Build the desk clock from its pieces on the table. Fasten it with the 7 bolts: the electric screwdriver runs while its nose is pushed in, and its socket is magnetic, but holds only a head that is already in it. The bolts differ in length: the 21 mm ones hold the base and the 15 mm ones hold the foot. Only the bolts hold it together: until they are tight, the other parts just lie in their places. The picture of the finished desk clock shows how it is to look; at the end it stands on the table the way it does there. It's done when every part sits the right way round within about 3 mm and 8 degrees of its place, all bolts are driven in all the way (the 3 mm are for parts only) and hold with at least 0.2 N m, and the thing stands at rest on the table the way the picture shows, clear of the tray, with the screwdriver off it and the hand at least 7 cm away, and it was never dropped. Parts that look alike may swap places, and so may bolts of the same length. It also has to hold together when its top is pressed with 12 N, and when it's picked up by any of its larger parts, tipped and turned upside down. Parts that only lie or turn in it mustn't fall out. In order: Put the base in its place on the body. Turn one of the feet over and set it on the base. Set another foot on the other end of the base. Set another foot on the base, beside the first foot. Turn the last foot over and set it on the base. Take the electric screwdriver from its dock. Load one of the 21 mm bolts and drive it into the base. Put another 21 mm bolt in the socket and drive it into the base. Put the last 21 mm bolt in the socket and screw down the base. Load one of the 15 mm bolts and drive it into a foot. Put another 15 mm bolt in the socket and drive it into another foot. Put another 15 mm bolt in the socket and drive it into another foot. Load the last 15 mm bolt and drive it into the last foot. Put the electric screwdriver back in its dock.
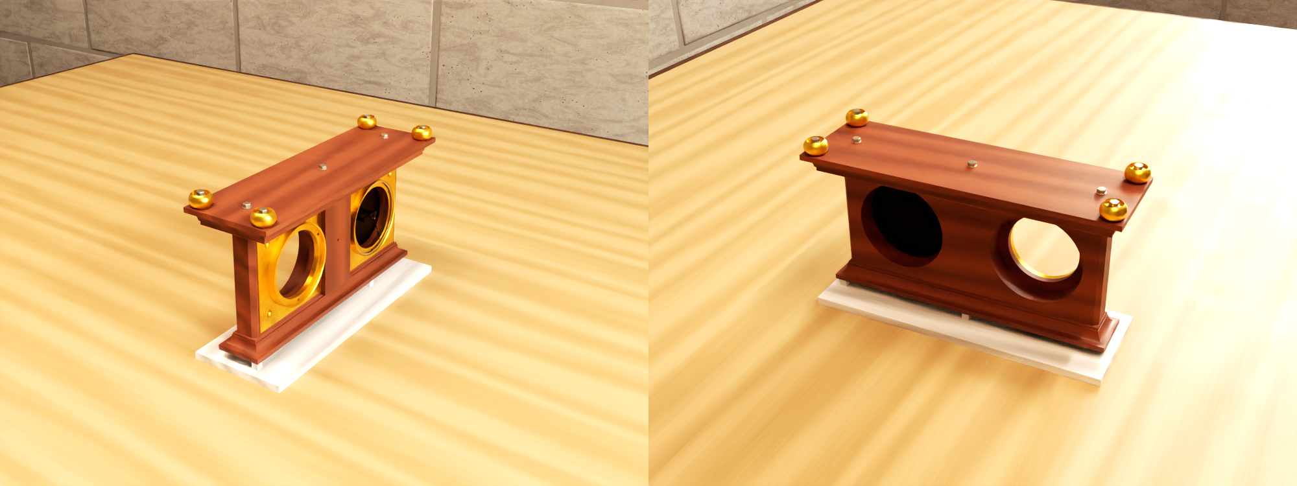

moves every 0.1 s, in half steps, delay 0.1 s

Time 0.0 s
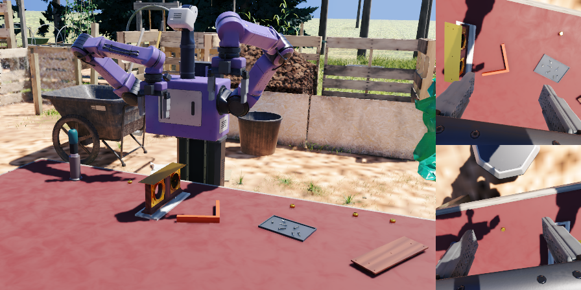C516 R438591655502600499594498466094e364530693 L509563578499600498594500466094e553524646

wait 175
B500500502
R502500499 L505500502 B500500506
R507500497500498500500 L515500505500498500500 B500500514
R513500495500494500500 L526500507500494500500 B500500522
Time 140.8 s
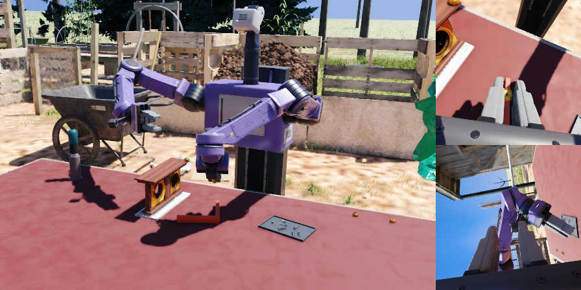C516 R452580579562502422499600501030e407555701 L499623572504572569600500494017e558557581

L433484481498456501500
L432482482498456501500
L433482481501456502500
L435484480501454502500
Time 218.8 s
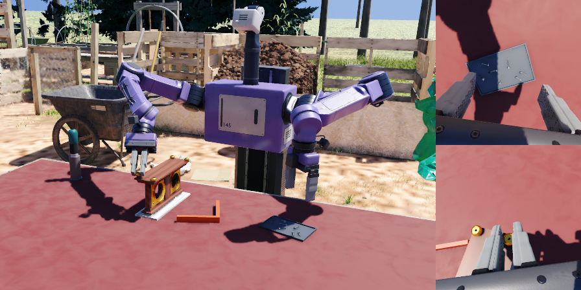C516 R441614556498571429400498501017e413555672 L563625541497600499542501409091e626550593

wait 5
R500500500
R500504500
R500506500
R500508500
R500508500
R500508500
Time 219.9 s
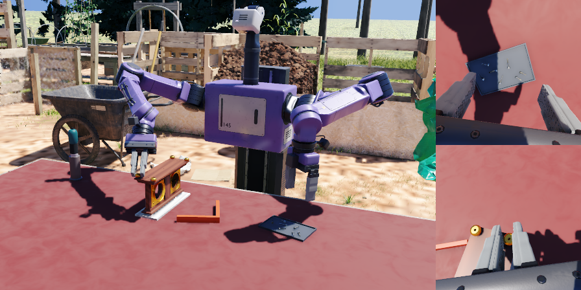C516 R441615556498571429400498501017e413555672 L563625541497600499542501409091e626550593

R501508502
R500500500
hold
hold
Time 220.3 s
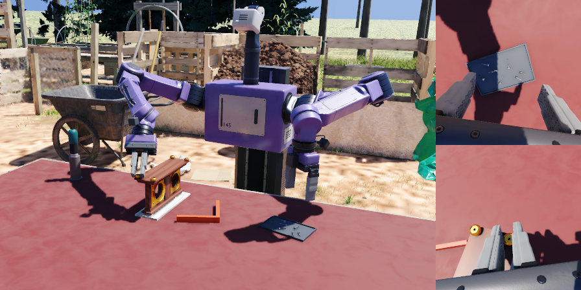C516 R441616556498570429400498501017e412555672 L563625541497600499542501409091e626550593

hold
hold
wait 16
R500500500500500500515
R500500500500500500513
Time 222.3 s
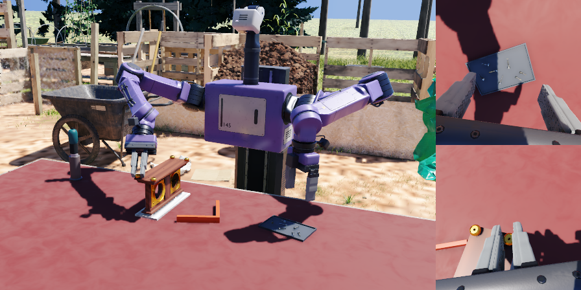C516 R441616556498571429400498501017e413555671 L563625541497600499542501409091e626550593

hold
hold
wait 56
R500496500 L500496500
R500484500e500484500 L500484500e500484500
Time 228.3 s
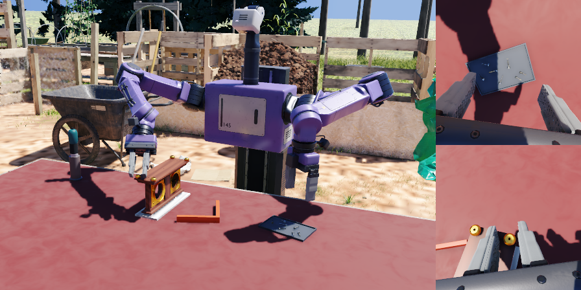C516 R441616556498571429400498501030e413555671 L563625541497600499542501409091e626550593

R500466500e500466500 L500466500e500466500
R501448502e500448500 L500450500e500448500
R501438502e500438500 L501438502e500438500
R501432502e500430500 L501432502e500430500
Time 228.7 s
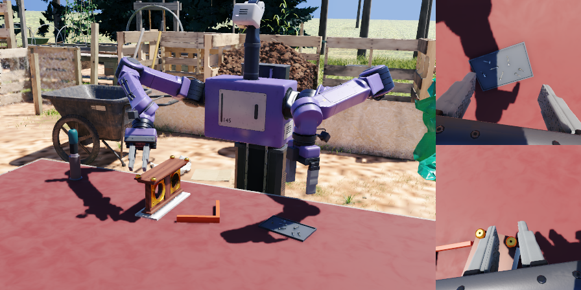C516 R441609556498571429400498501030e413550672 L563618541497600499542501409091e626545593

R500430500e499428498 L500430500e501428497
R500436500e497434499 L500436500e502432495
R500446500e495444498 L500446500e503442494
R498462501e494460497 L500462500e505458493
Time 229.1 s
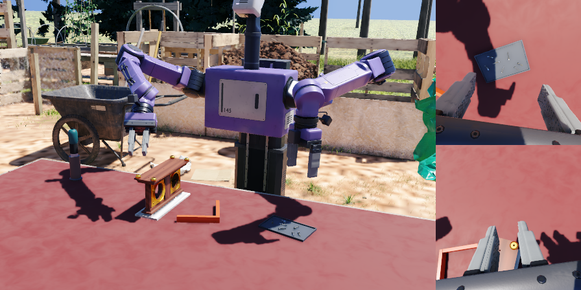C516 R441597556498571429400498501030e413538672 L563606541497600499542501409091e626533594

hold
hold
hold
hold
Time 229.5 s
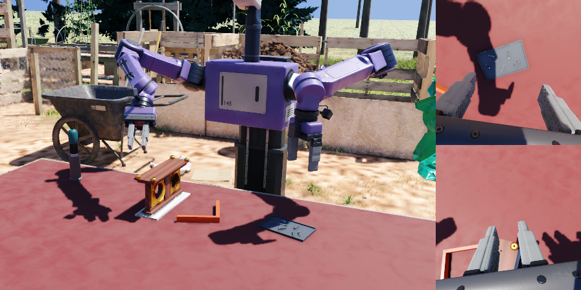C516 R441594556498571429400498501030e413533672 L563603541497600500542501409091e626528593

hold
hold
R500498500
hold
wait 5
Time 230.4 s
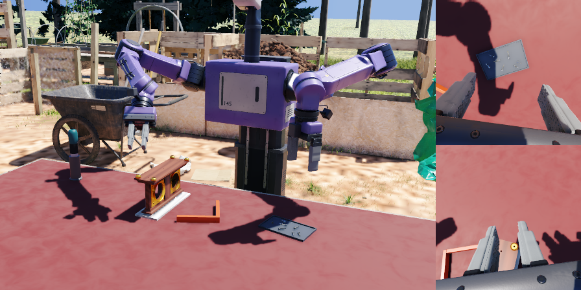C516 R441593556498571429400498501030e413533672 L563602541497600499542501409091e626528593

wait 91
R499500503500500500505 L498500501500502500495
R493500508502496499500 L498504501500504500500
R482500521504492500517 L496512502500510500495
R466500538512486501500 L493522504500516500500
R450500556517482502511 L488532507500526500495
